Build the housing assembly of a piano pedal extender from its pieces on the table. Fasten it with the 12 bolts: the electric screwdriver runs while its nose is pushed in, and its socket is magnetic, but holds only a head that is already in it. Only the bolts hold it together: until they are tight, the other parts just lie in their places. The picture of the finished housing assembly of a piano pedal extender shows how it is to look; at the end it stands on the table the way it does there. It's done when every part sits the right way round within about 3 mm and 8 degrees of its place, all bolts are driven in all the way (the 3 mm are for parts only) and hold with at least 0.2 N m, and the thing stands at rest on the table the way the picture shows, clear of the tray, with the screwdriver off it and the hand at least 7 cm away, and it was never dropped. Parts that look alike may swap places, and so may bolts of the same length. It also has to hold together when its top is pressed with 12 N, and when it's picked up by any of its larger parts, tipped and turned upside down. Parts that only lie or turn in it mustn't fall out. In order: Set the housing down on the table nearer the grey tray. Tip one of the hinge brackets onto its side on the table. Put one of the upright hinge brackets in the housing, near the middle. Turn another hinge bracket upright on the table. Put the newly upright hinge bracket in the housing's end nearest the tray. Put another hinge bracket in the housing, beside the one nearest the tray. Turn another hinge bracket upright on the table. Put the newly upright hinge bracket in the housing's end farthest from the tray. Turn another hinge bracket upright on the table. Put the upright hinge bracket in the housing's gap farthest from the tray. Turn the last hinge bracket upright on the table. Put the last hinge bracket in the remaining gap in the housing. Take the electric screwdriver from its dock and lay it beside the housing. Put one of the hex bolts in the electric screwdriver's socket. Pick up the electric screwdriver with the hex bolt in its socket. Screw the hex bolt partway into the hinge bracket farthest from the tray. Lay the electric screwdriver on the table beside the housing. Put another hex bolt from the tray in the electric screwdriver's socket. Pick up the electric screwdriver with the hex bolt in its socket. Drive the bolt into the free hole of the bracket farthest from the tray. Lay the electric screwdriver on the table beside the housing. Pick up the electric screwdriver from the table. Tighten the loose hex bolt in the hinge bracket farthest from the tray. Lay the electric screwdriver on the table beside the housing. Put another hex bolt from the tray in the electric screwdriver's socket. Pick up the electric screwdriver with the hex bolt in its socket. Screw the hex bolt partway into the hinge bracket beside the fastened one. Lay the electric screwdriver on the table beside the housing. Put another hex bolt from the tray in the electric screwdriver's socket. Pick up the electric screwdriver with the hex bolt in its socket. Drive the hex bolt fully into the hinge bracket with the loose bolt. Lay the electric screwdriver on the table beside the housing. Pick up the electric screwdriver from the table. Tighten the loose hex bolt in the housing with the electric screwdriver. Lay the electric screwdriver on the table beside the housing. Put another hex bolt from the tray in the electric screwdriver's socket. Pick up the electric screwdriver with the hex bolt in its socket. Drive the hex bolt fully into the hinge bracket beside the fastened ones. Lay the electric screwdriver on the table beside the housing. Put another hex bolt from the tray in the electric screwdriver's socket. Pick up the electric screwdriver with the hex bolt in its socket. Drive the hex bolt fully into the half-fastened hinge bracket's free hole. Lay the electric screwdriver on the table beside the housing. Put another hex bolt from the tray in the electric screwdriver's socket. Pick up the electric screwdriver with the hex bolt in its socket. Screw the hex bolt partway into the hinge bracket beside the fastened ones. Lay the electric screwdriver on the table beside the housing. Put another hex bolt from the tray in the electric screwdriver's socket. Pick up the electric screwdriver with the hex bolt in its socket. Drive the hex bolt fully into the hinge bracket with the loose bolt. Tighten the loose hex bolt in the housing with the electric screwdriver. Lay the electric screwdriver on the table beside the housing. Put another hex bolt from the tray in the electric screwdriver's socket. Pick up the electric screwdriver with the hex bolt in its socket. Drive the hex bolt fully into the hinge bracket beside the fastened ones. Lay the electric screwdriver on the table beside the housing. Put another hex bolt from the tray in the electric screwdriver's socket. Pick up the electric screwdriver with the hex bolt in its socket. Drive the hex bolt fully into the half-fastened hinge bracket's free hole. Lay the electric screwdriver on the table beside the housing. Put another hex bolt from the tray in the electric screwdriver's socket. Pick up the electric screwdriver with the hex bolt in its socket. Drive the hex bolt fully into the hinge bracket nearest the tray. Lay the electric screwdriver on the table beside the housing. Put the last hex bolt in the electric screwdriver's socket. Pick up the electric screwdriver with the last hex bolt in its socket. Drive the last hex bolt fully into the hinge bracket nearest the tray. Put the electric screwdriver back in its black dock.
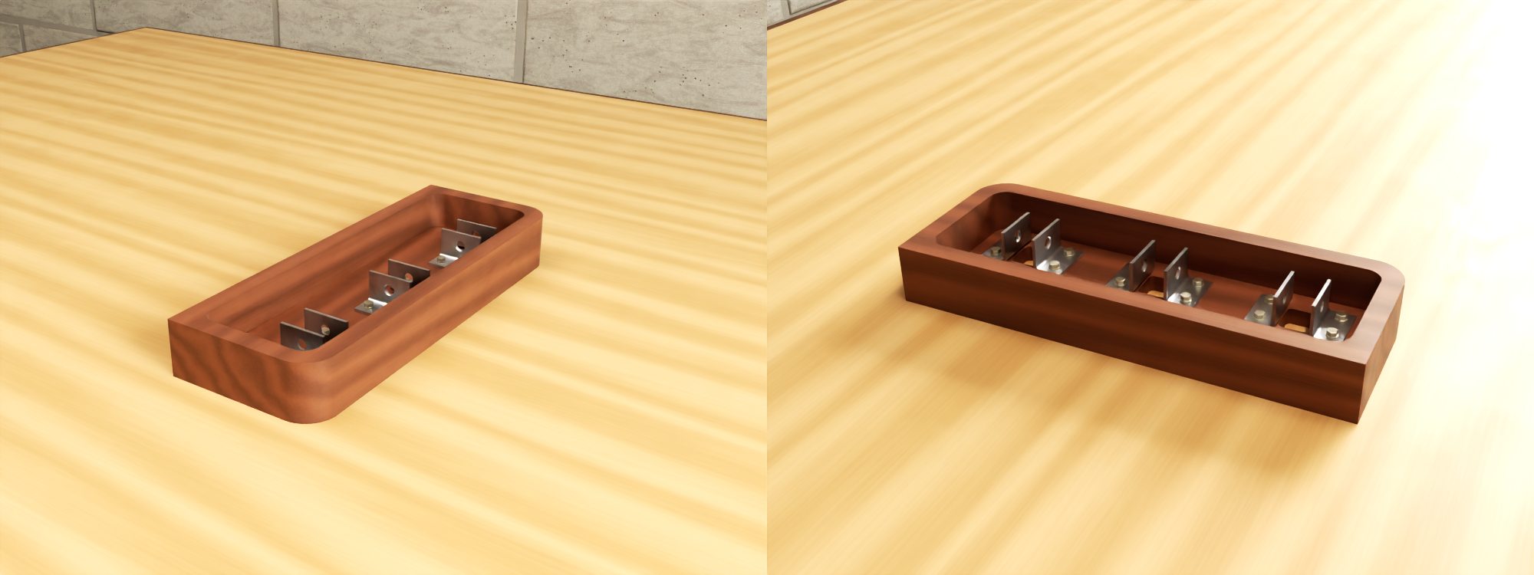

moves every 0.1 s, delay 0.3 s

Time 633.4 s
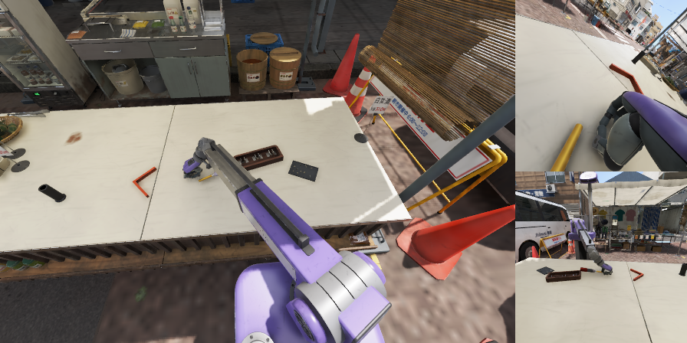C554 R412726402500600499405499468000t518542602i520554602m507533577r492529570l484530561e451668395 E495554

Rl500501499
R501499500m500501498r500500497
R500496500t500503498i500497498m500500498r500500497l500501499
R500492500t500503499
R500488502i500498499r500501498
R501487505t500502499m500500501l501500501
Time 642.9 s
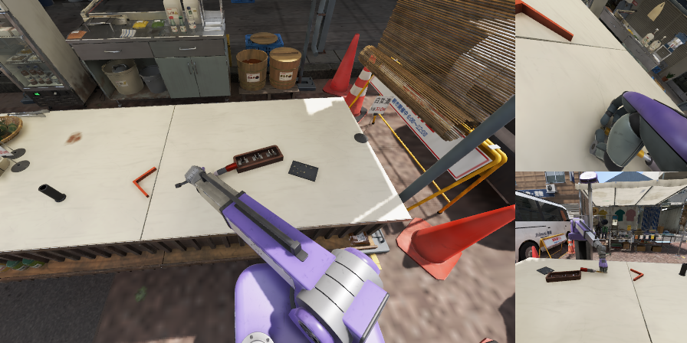C554 R420725394503600498463503593000t518535604i519560604m506536586r492531578l482532570e448666353 E495554

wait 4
R501499500
R500496500
R500492499
R501486499501500502500
R505481500501499503500
R512476501
R518473503i500499500
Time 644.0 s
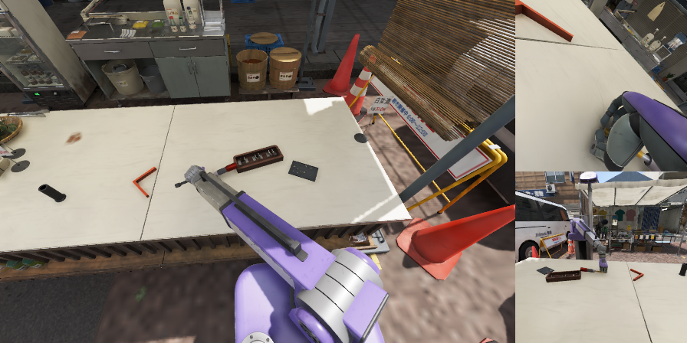C554 R420724394503600498463503593000t518535604i518561605m506536587r492531578l482532570e448665353 E495554

R523475504
R524478505
R521484506
R516489505
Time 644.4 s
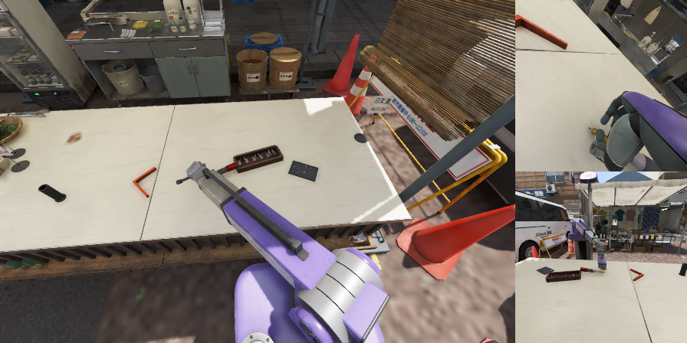C554 R423716395500600499462501593000t518535604i518561605m506536587r492531578l482532570e453658353 E495554

hold
R504497501
hold
hold
